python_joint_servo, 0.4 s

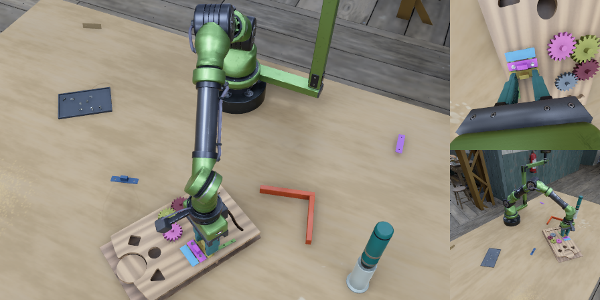R joints -11 45 8 79 -25 66 -146, 489 147 45, 0 0 -100, -51 -86 0, 31. Camera 936 397 993, -57 -26 -78, -42 91 0
arm.servo_j([-0.199, 0.791, 0.146, 1.385, -0.441, 1.144, -2.549])
arm.gripper.move(0.031)

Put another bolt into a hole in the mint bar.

arm.servo_j([-0.198, 0.784, 0.147, 1.384, -0.443, 1.153, -2.552])
arm.gripper.move(0.025)
